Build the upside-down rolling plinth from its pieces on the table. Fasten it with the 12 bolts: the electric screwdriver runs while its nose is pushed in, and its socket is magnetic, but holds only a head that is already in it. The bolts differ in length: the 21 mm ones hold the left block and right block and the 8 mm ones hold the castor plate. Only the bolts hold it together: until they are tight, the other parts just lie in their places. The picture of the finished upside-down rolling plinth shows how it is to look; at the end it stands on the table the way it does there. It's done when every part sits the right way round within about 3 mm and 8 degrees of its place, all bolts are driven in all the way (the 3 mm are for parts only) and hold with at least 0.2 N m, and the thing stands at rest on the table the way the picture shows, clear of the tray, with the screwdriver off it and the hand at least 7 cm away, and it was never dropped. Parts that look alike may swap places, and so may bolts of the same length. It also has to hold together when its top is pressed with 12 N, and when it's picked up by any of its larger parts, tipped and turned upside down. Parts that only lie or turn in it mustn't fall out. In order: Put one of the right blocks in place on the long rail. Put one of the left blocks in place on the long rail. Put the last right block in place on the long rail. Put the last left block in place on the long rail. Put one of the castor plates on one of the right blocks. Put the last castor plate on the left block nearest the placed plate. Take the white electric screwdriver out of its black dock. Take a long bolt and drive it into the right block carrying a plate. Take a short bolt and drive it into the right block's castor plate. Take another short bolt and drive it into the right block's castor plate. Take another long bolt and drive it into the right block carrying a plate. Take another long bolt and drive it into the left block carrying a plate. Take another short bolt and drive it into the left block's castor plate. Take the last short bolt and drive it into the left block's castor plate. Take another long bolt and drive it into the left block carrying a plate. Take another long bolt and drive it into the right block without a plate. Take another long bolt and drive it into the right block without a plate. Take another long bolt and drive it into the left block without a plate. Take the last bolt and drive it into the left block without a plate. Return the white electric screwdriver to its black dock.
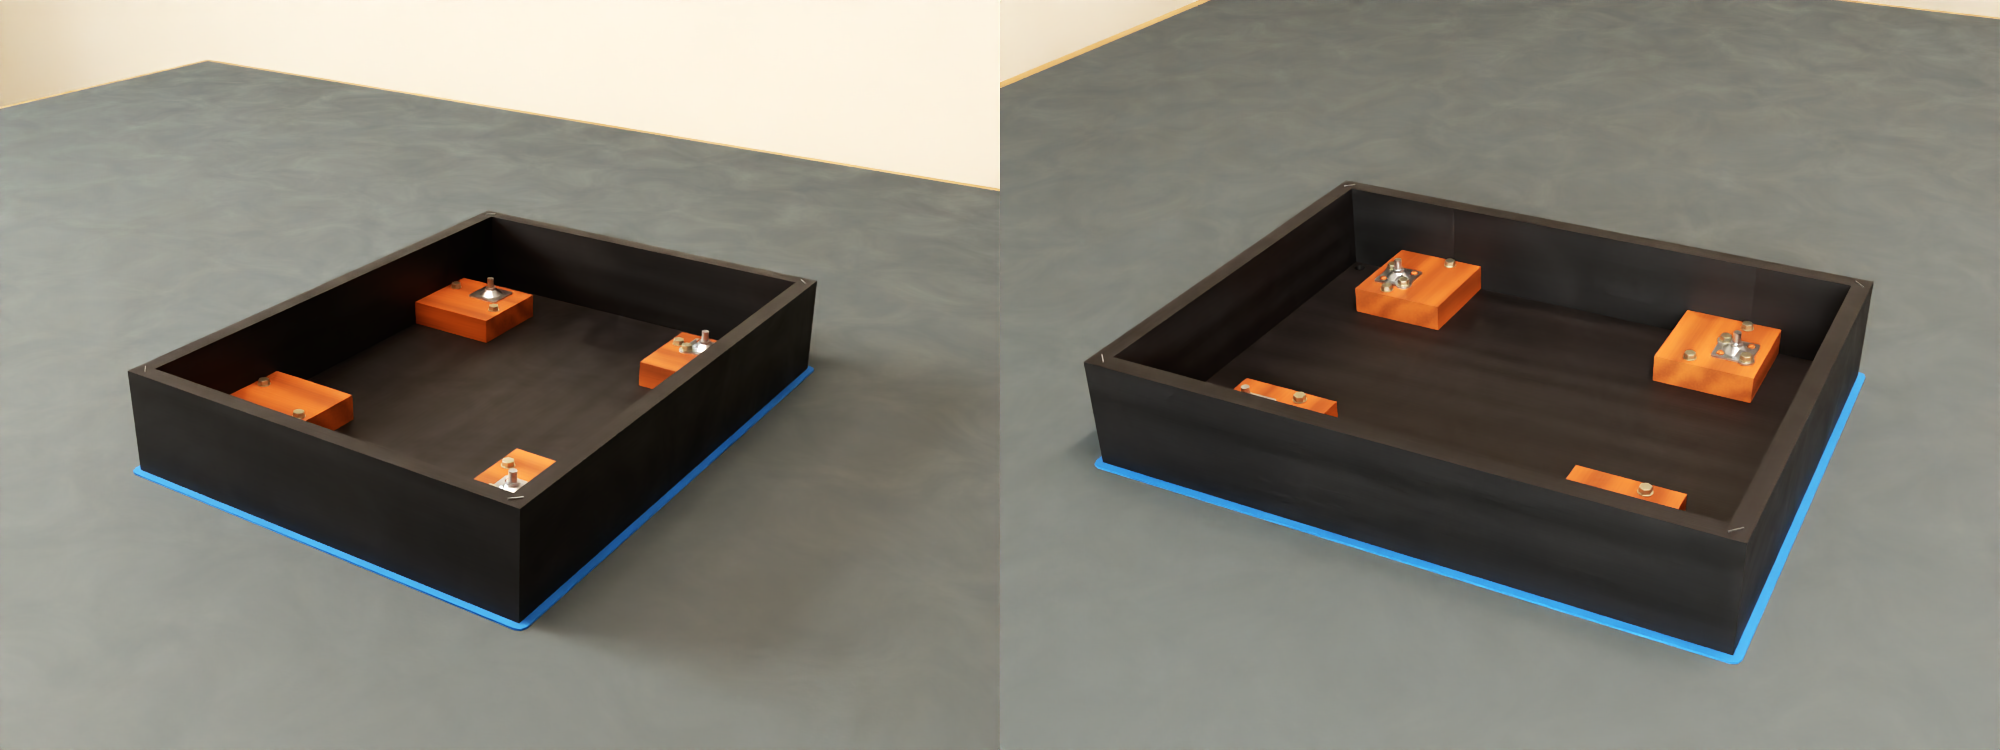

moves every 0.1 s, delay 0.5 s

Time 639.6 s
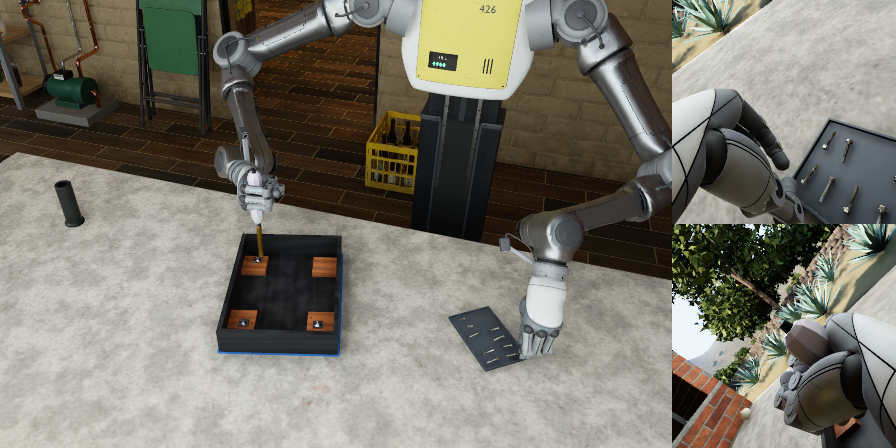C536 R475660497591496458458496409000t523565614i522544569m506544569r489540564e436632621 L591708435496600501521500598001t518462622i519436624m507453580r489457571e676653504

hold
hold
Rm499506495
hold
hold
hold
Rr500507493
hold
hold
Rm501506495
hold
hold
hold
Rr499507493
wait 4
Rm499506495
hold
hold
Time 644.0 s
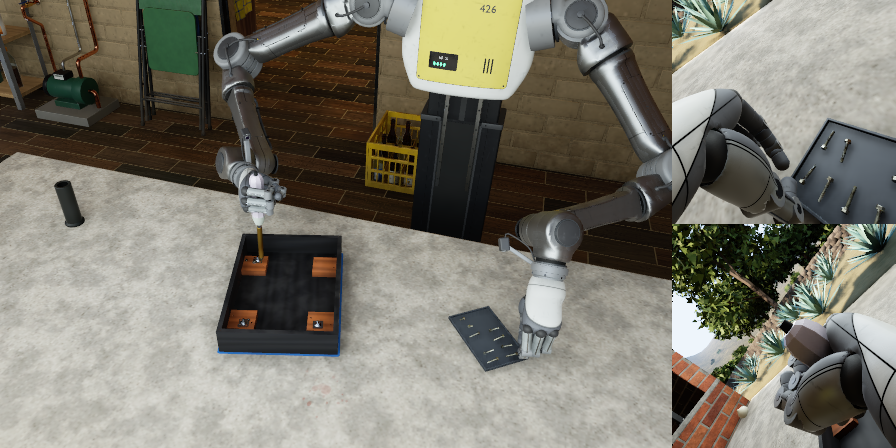C536 R476662497591498458458496409000t523565614i522544569m506543569r489540564e436633620 L590708435495600501521500598001t518462622i519436624m507453580r489457571e674653504

R501503501
hold
hold
hold
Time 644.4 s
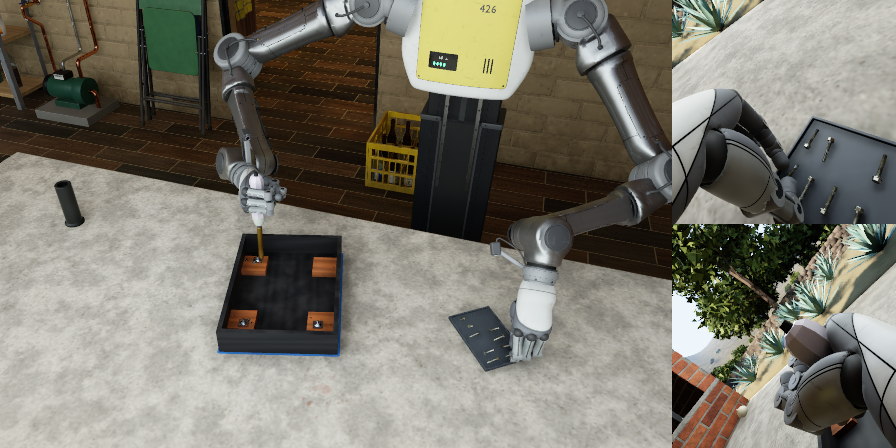C536 R476662497591498458458496409000t523565614i522544569m506544569r489540564e436633620 L587712437496600501521500598001t518462622i519436624m507453580r489457571e672656505

hold
R500503502 L501500500
L501501500
R501503501 L501502501
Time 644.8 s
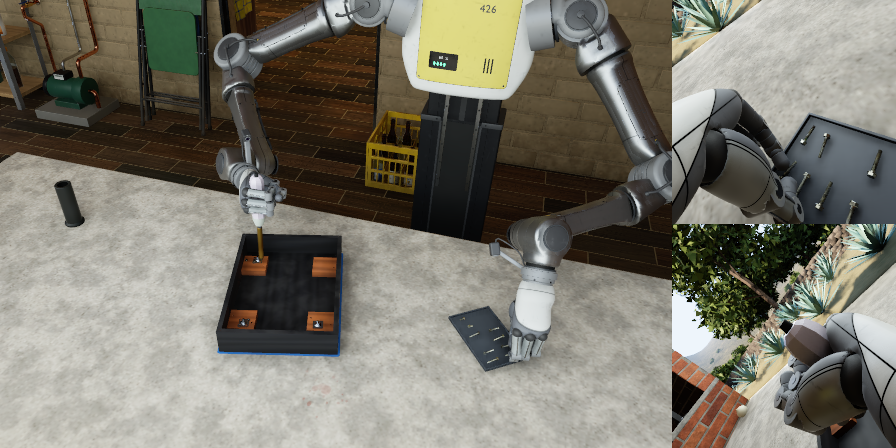C536 R476663497591499458458496409000t523565614i522544569m506543569r489540564e436633620 L587712437495600501521500598001t518462622i519436624m507453580r489457571e672656505

L500502501t500499500i500501500
Li500501500
Lt500497499i500504499m500500499r500500499
L501501501t501494498i501506498m500500496r500500497
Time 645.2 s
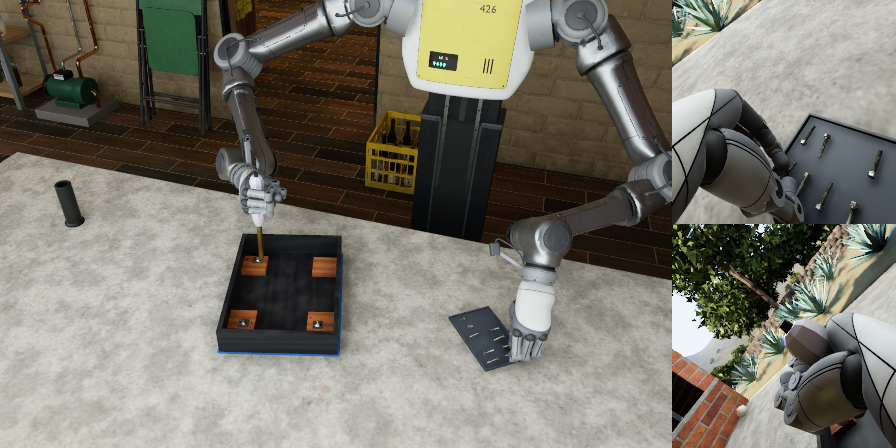C536 R476663497591498458458496409000t523565614i522544569m506543569r489540564e436633620 L587712437495600500521500598001t518462622i519436624m507453580r489457571e672656505

R500503501 Lr500500497
L501501500t500495499m500500497r500500497
L500501500i500503499m500500497r500500497
Lt500499500i500501500m500500497r500500497
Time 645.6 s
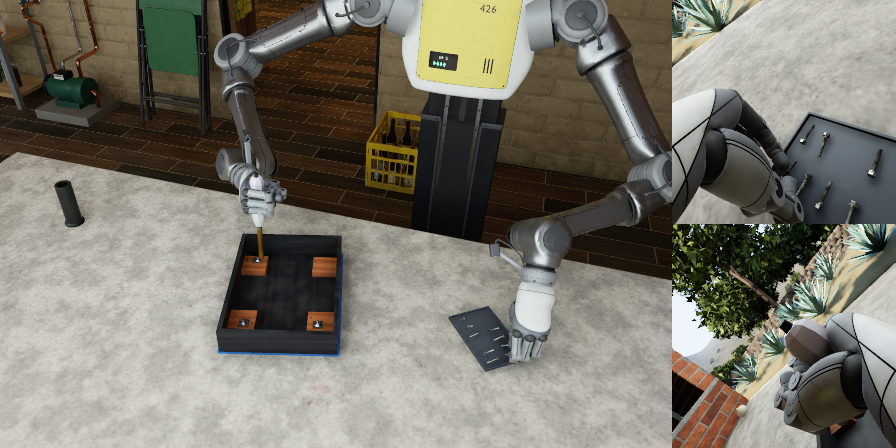C536 R476663497591499458458496409000t523565614i522544569m506543569r489540564e436633620 L587713437495600500521501598000t518461622i519438623m507453580r489457571e672656506

R501503501 Lt500499500m500500497r500500497
Li500501500m500500497r500499497
L500502501t500498500m500500497
Lt500498500m500499498r500499499
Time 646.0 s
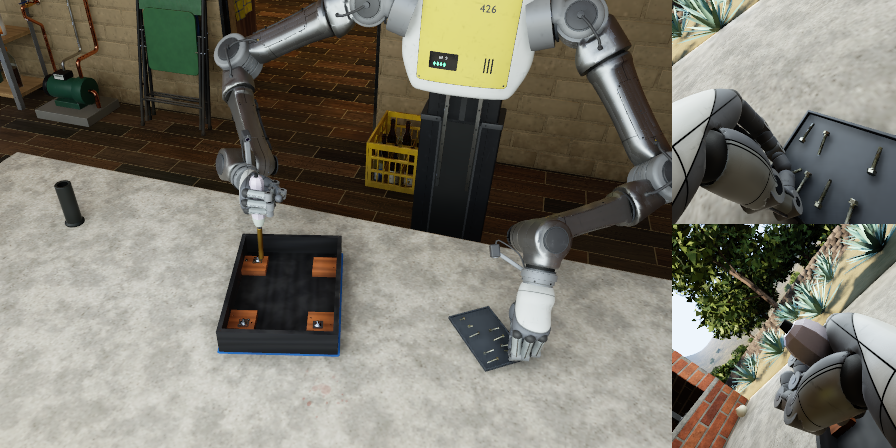C536 R476663497591498458458496409000t523565614i522544569m506543569r489540564e436633620 L587713437495600500521501598000t519456621i520442622m507453575r489457567e672656506

Ri501507493 Lt500498500r500499499
Lt500498500
Ri501507494m500507496 Lt500498500r500499500
Lt500498500
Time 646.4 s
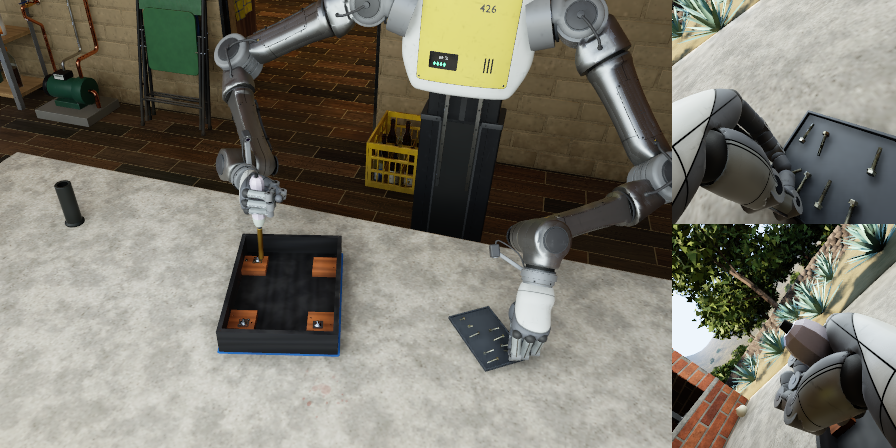C536 R476663497591499458458496409000t523565614i522544569m506543569r489540564e436634620 L587713437495600500521501598000t519456621i520443622m507453571r489456563e672657506

Lm500500501
R501503501 Le479537531
L501501500
L503496501i500502500
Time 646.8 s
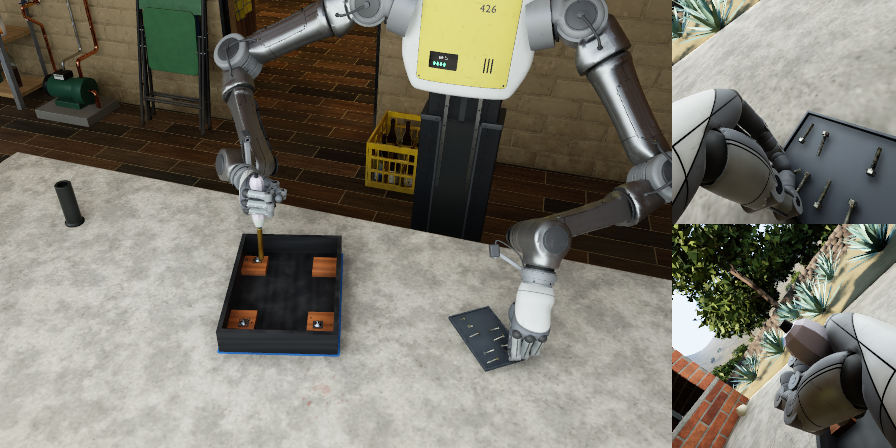C536 R476663497591499458458496409000t523565614i522544569m506543569r489540564e436633620 L587713437495600500521501598000t519456621i520443622m507452570r489455563e672657506

R500503501r499507494 L501489500
L500483500m500500499
L500482500t500497499i501502499
L500488500t500497499
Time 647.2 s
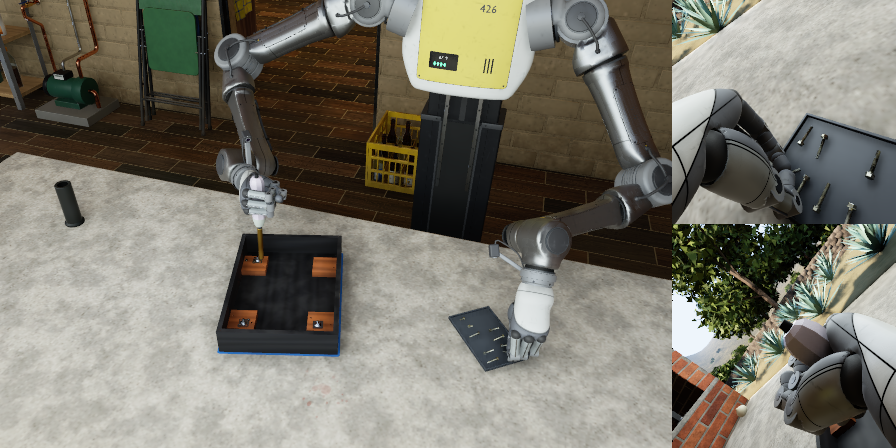C536 R476663497591499458458496409000t523565614i522544570m506544569r490540564e436634620 L587713437495600501521500598000t519456621i520442622m507452571r489454563e667665513

Ri500507493 Lt500497499
Lt500497499
Lt500497499
Lt500497499i500503499
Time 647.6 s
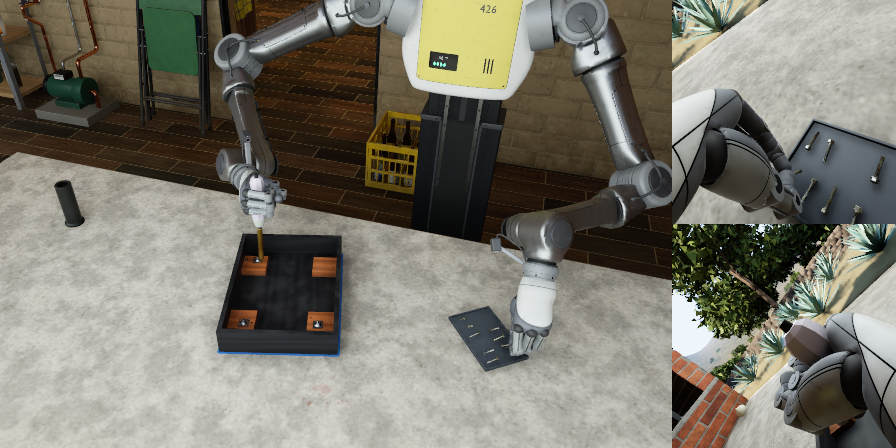C536 R476663497591499458458496409000t523565614i522544570m506544569r489540564e436634620 L587708437495600500521501598000t519456622i520443622m507452570r489454563e668664512

Lt500497499
Rr499507493 Lt500497499
Lt500497499
hold
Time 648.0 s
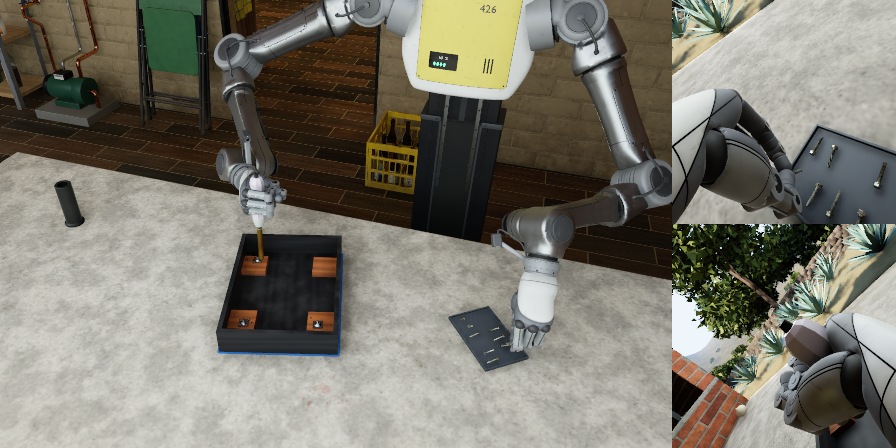C536 R476663497591499458458496409000t523565614i522544570m506544569r489540564e436633620 L587707437495600501521500598000t519455622i520443622m507452570r489454563e668664512

hold
Ri501506493
Lt500497498
Lt500497498
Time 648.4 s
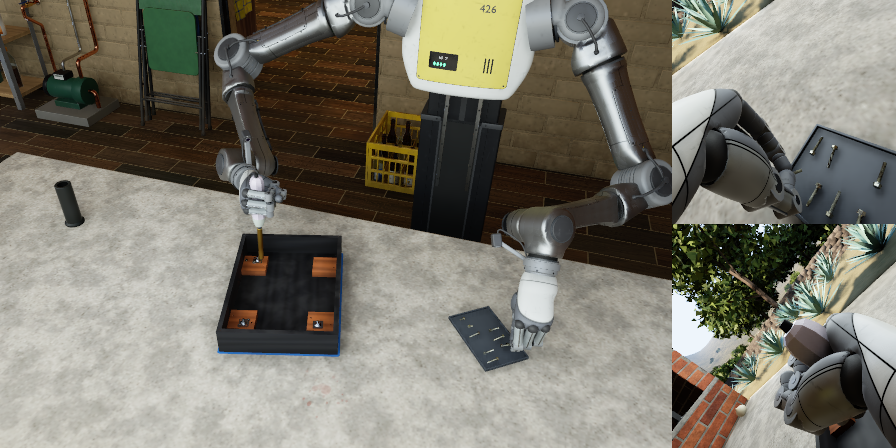C536 R476663497591499458458496409000t523565614i522544570m506544569r489540564e436633620 L587707437495600501521500598000t519455622i520443623m507452570r489454563e667664512

Rm500506494 Lt500497498i500503499
hold
Lt500496499
hold
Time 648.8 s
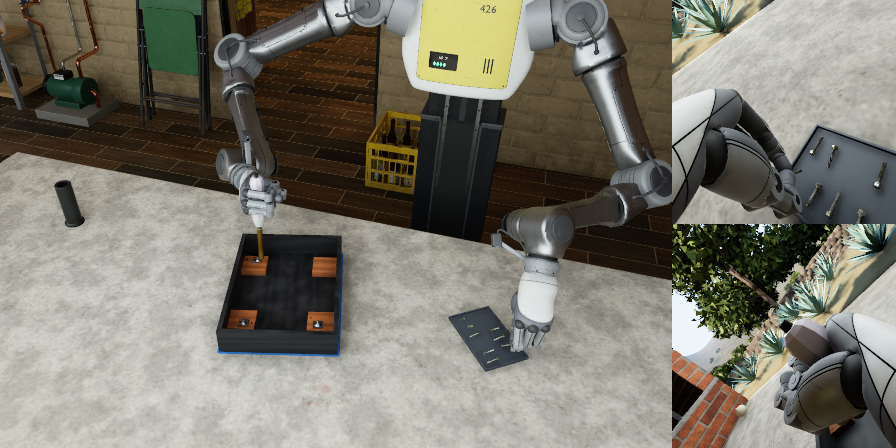C536 R476663497591499458458496409000t523565614i522544570m506544569r489540564e436634620 L587707437495600501521500598000t519455622i520443623m507452570r489454563e667664511

Lt500496498
Ri500506493 Lt500496498
Lt500496498
Lt500496498
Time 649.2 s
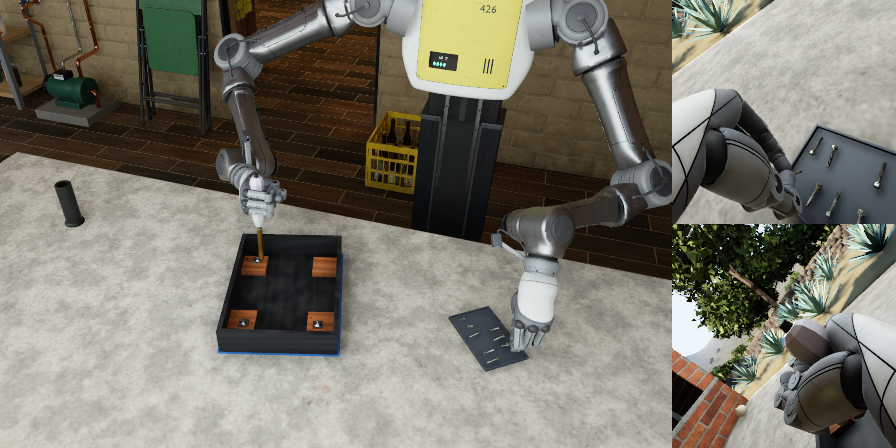C536 R476663497591499458458496409000t523565614i522544570m506543569r489540564e436634620 L587707437495600501521500598000t519456622i520444623m507452570r489454563e667664512

Rm500507495 Lt500496498
Lt500496498
Lt500496498
Lt500496498
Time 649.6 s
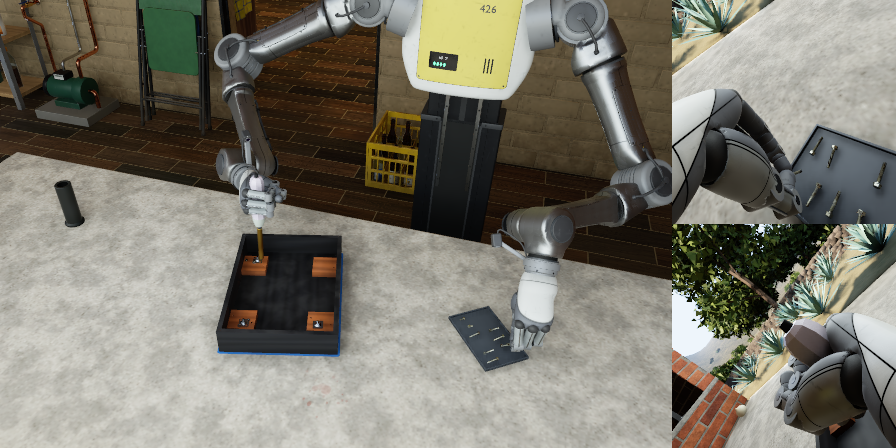C536 R476663497591499458458496409000t523565614i522544570m506543569r489540564e436634620 L587707437495600501521500598000t519456622i520444623m507452570r489454563e667664512

Lt500496498
Lt500496498
Lt500496498
Lt500496498
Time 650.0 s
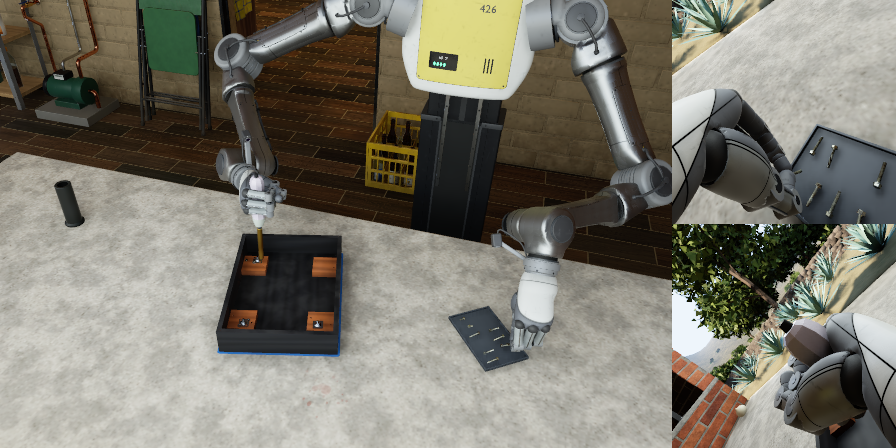C536 R476663497591499458458496409000t523565614i522544570m506544569r489540564e436634620 L587707437495600501521500598000t519456622i520444623m507452570r489454563e667664512

Lt500496498
Lt500496498
Lt500496498
Lt500496498
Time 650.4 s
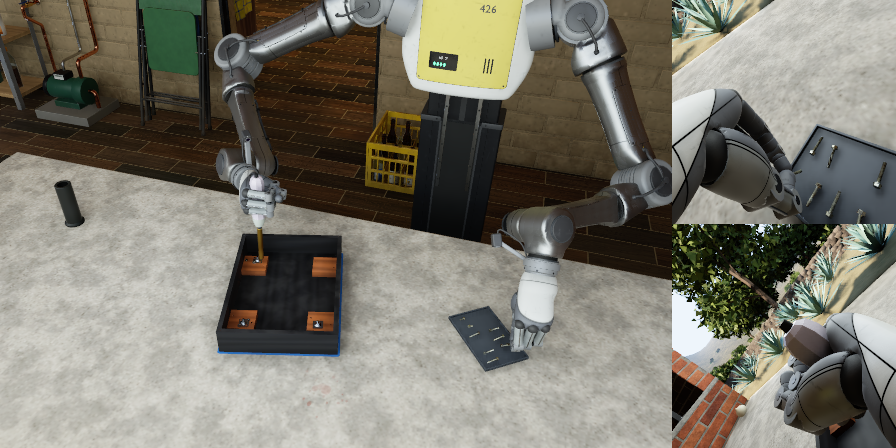C536 R476663497591499458458496409000t523565614i522544570m506544569r489540564e436634620 L587707437495600501521500598000t519456622i520444623m507452570r489454563e667664512

Lt500496498
Lt500496498
Lt500496498
Lt500496498
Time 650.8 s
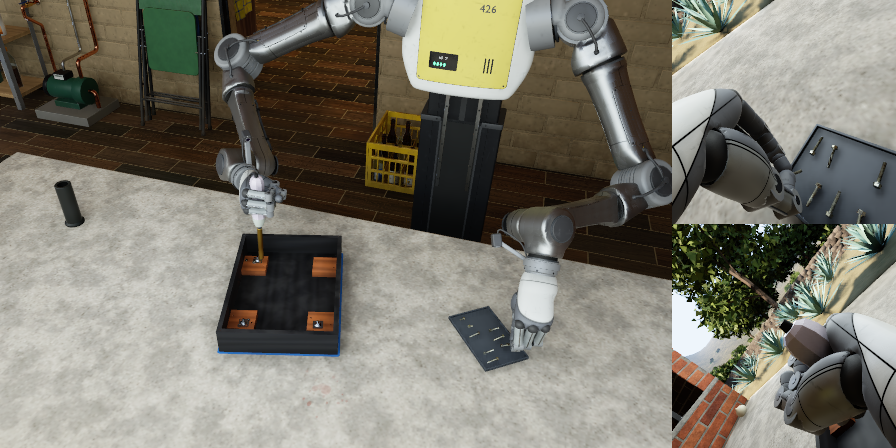C536 R476663497591499458458496409000t523565614i522544570m506544569r489540564e436634620 L587707437495600501521500598000t519456622i520444623m507452570r489454563e667664512

Lt500496498
Lt500496498
Rm499506494 Lt500496498
Rr499507492 Lt500496498
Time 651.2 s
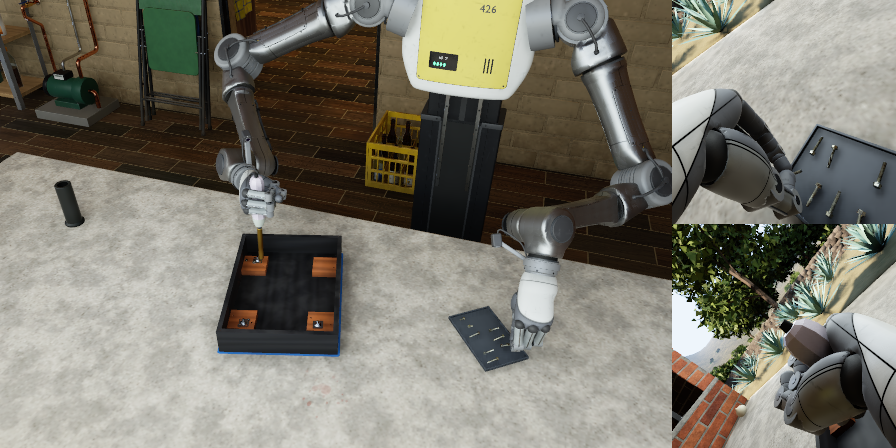C536 R476663497591499458458496409000t523565614i522544570m506544569r489540564e436634620 L587707437495600501521500598000t519456622i520444623m507452570r489454563e667664512

Lt499496498
Ri501506493 Lt499496498
Rm500507495 Lt499496498
Rr500507493 Lt499496498
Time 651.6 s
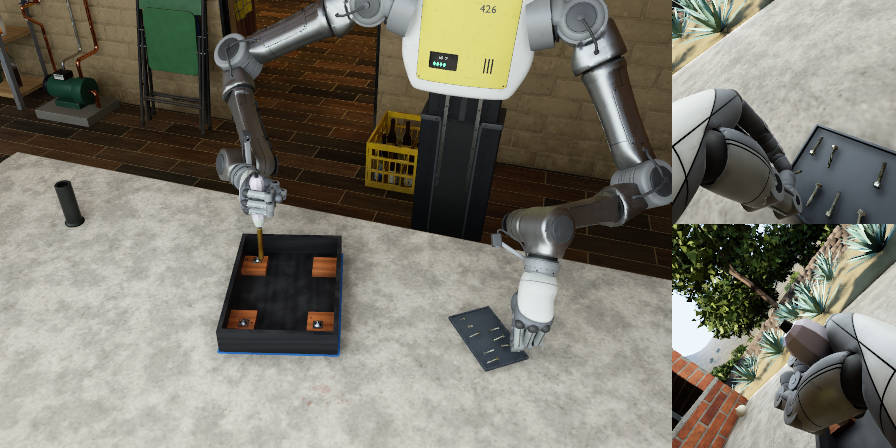C536 R476663497591499458458496409000t523565614i522544570m506544569r489540564e436634620 L587707437495600501521500598000t519456622i520444623m507452570r489454563e667664512

Lt499496498
Lt499496498
Lt499496498
Lt499496498
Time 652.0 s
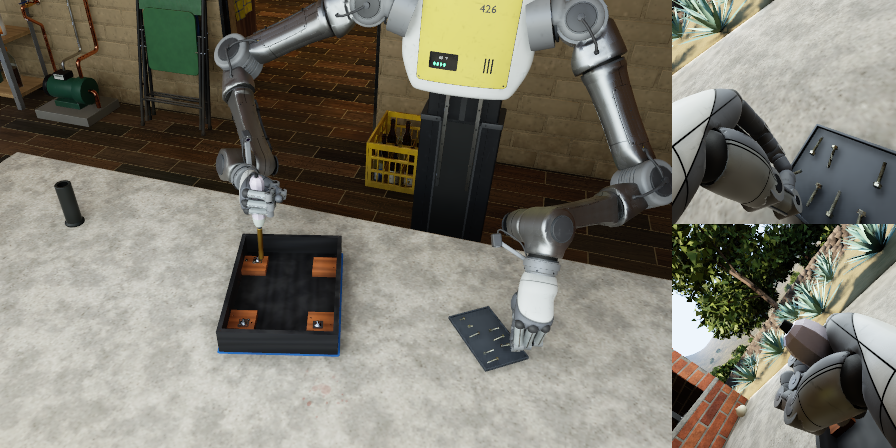C536 R476663497591499458458496409000t523565614i522544569m505543569r489540564e436634620 L587707437495600501521500598000t519456622i520444623m507452570r489454563e667664512

Lt499496498
Rr499507493 Lt499496498
Lt499496498
Lt499496498
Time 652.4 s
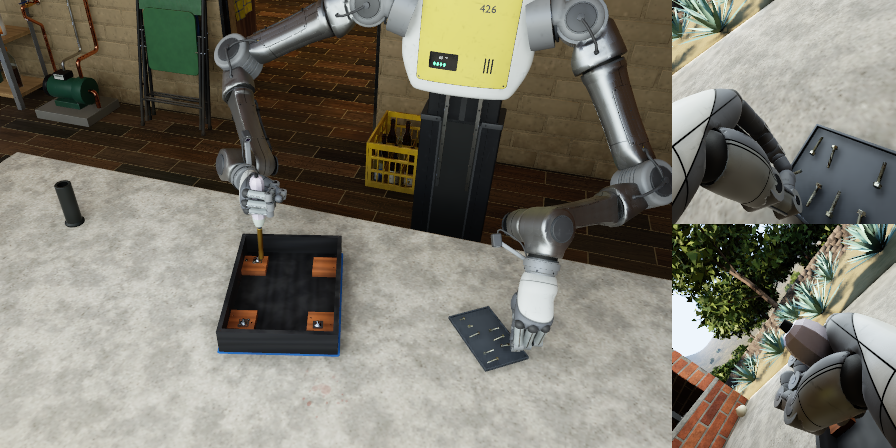C536 R476663497591499458458496409000t523565614i522544569m506543569r490540564e436634620 L587707437495600501521500598000t519456622i520444623m507452570r489454563e667664512

Lt499496498
Rm500507495 Lt499496498
R500500502 L500495499500501500500t499496498
R499494502 L499487498500501499500t499496498
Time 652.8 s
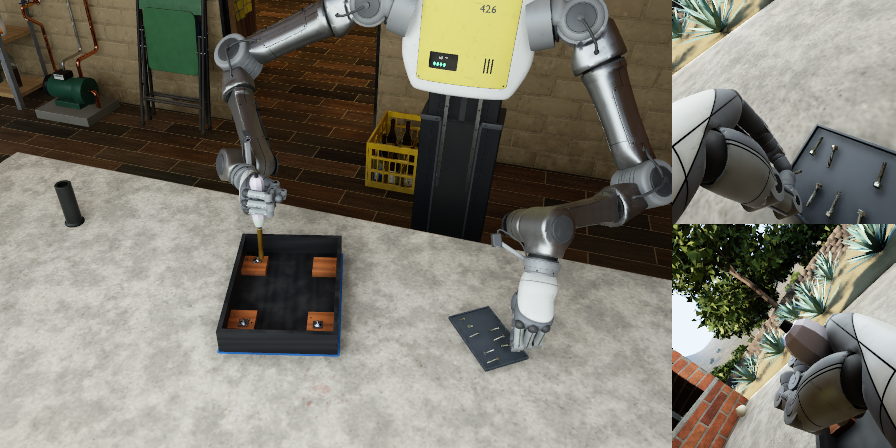C536 R476663497591499458458496409000t523565614i522544569m506543569r490540564e436634620 L587707437495600501521500598000t519456622i520444623m507452570r489454563e667664512

R498483502r499507494 L496481499498506494500t499496498
R499471502 L491482504495515486500t499496498
R509464499500498499500 L488486509492521481500t499496498
R524466494500494500500 L488488511490522480500t499496498
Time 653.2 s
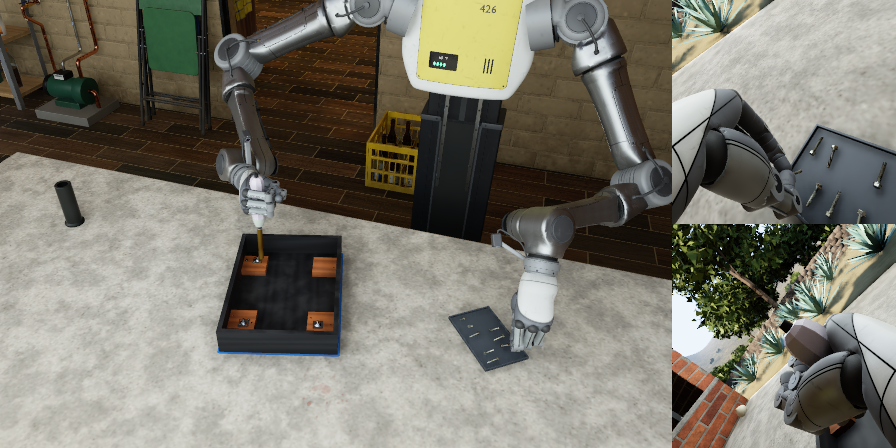C536 R476663497591499458458496409000t523565614i522544569m506544569r490540564e436633620 L587706437496600501521500598000t519456622i520444623m507452570r489454563e668664511

R537472488500491500500 L489490511488522482500t499496498
R545480484500489500500 L488491511486523483500t499496498e499488488
R548485482500488501500 L487493513484523484500t499496498
R549487481500488501500r499507493 L485494515483522486500t499496498
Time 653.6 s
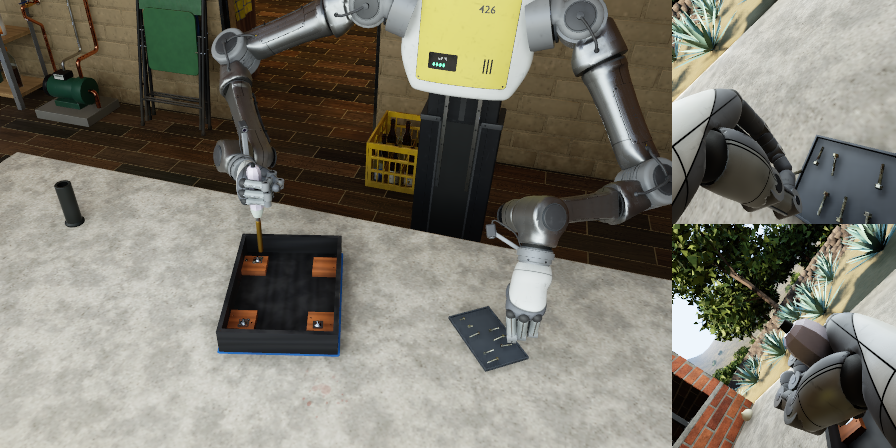C536 R475655497591496458458497409000t523565614i522544569m506544569r489540564e435630622 L585700437509599495536501593000t519456622i520444623m507452570r489454563e667660507

R549487481500488501500 L482496517482522487500t499496498
R550487482500487502500 L479497519482523488500t499496498
R550487481500487502500 L475500522481523488500t499496498e494500497
R550488480500488502500 L471502525480522489500t499496498
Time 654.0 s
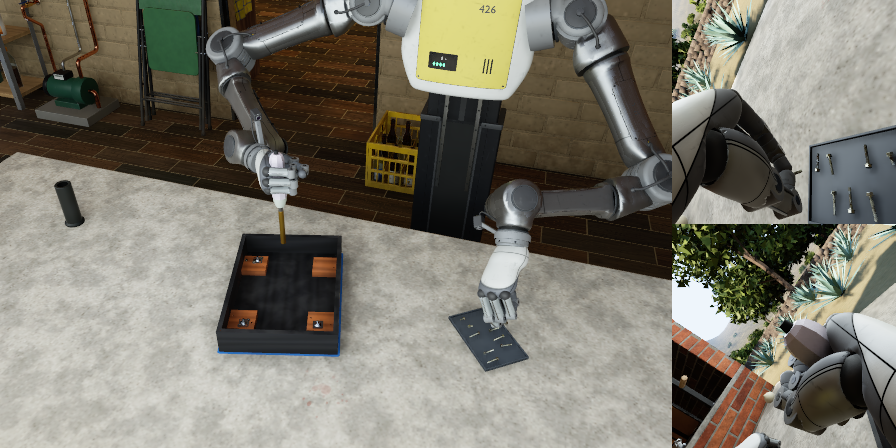C536 R494644491596495473473497404000t523565614i522544569m506544569r489540564e433628610 L579695441531588465568505573000t519456622i520444623m507452570r489454563e665654500

R550489481500488502500 L467505528480522491500t499496499
R551487482500488502500 L463508532479523494500t499496499e485508502
R551487482500488502500 L462509532479523496500t499496499
R551489482500488502500i500506493 L462509529479522498500t499496498
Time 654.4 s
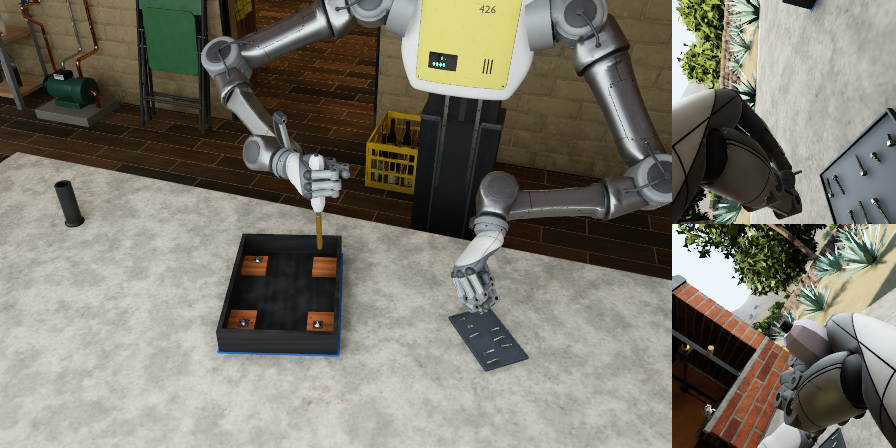C536 R514639483599495492491497400000t523565614i522544569m506544569r489540564e433627591 L570693447529568433589506545000t519455622i520443623m507452570r489454563e664654499

R549490482500488502500r500507493 L471507515484517500500t499496498
R548490482500488502500 L485504496492509500500t499496498e492495493
R542491484499490501500m501506494 L496501487498504500500t499496498
R533493488499493501500 L500499491t499496498
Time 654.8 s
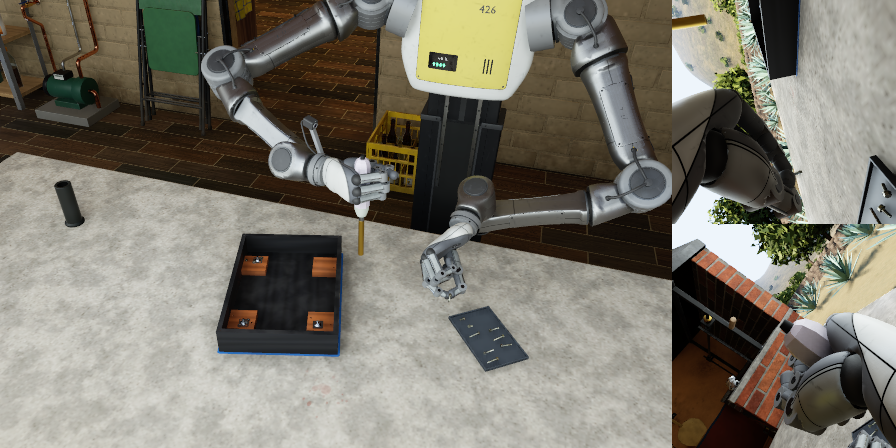C536 R535634476599495510509497400000t523565614i522544569m506544569r489540564e439625569 L553694459509540409599504512000t519455622i520443623m507452570r489454563e657658500

R519496494500496502500 Lt499496498
R508497499 Lt499496498
Lt499496499
Lt499496499
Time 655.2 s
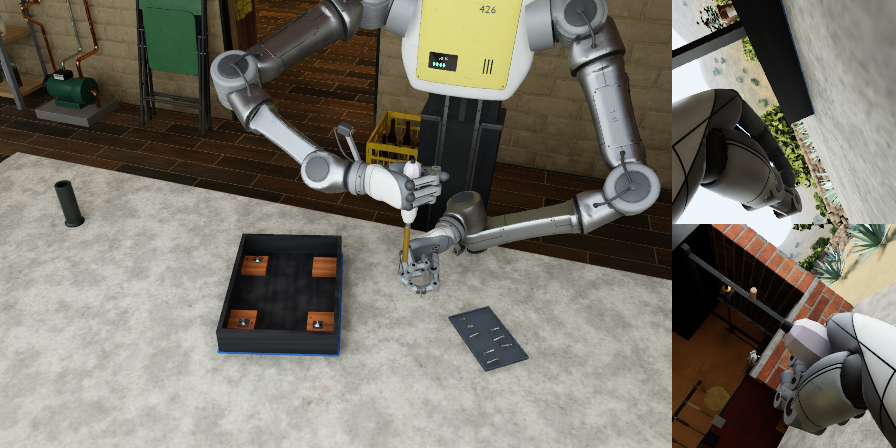C536 R555631469596495527527497404000t523565614i522544569m506544569r490540564e449620547 L544696460494525403600504495000t519455622i520443623m507452570r489454563e654657499

Ri501506493m500507495 Lt499496498
R501498501499500501500 Lt499497498
R501498502m499507495r499507493 Lt499497498
Lt499496498
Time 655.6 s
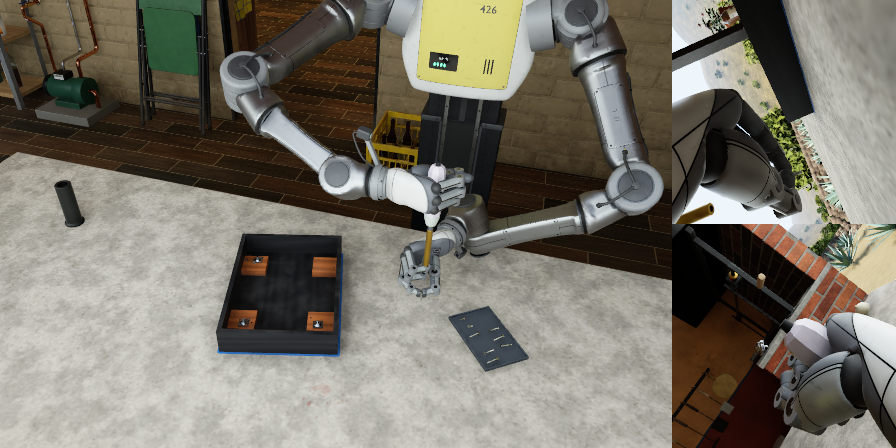C536 R560630467595496530530497405000t523565614i522544569m506543569r490540564e452618543 L544695459494526404600504494000t519455622i520443623m507452570r489454563e654657498

Lt499496499
Lt499496499
Lt499496498
Lt499497498
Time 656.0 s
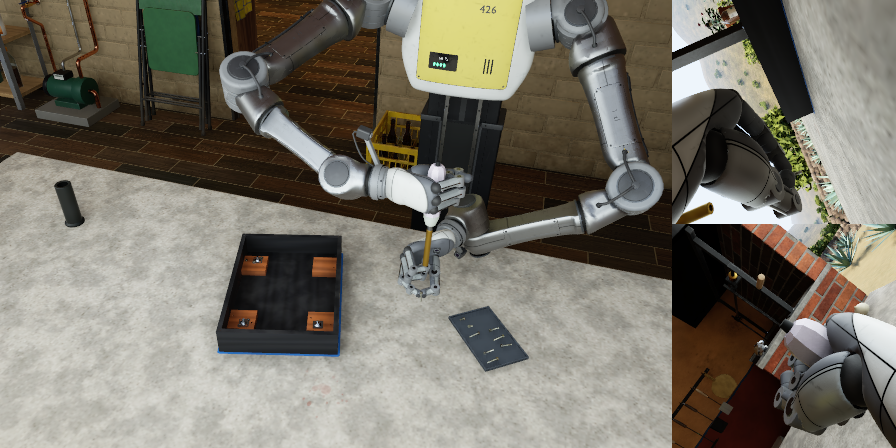C536 R560630467595496530530497405000t523565614i522544569m506544569r490540564e452618543 L544695459494526404600504494000t519455622i520443623m507452570r489454563e654657498

Rm500506495 Lt499497498
Lt499496498
Lt499496499
Lt499496499
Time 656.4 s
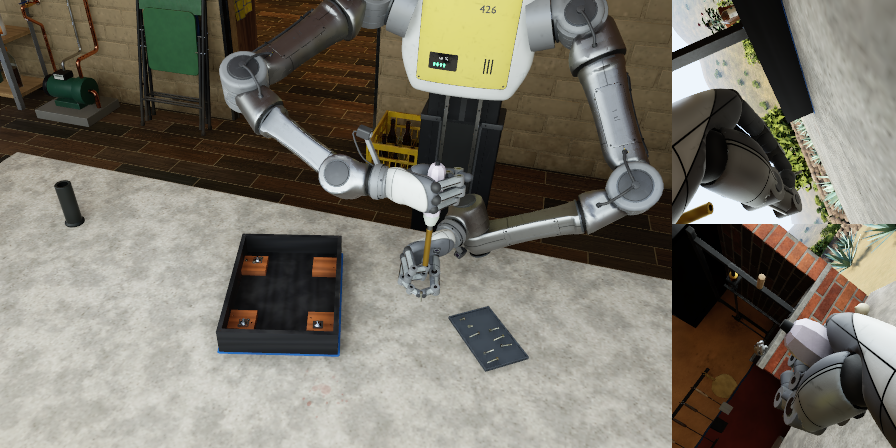C536 R560630467595496530530497405000t523565614i522544569m506544569r489540564e452618543 L544695459494526404600504494000t519455622i520443623m507452570r489454563e654657498

Lt499496498
Lt499497498
Lt499497498
Lt499496498
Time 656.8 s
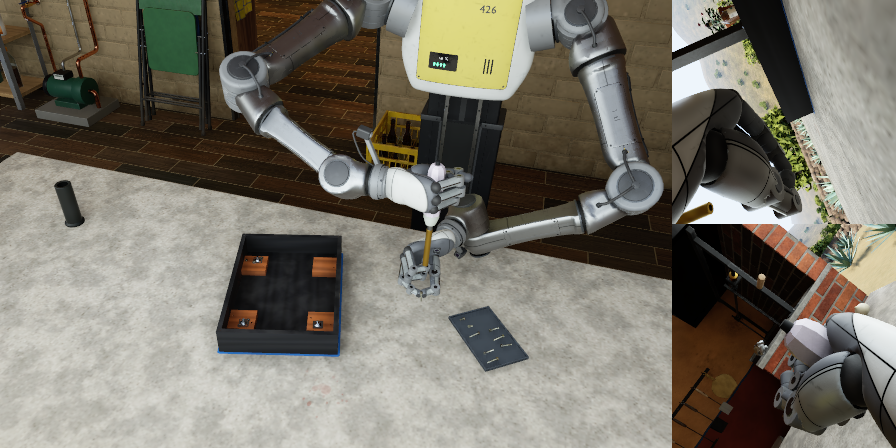C536 R560630467595496530530497405000t523565614i522544569m506544569r489540564e452618543 L544695459494526404600504494000t519455622i520443623m507452570r489454563e654657498

Lt499496499
Lt499496499
Rm501506495 Lt499496498
Lt499496498
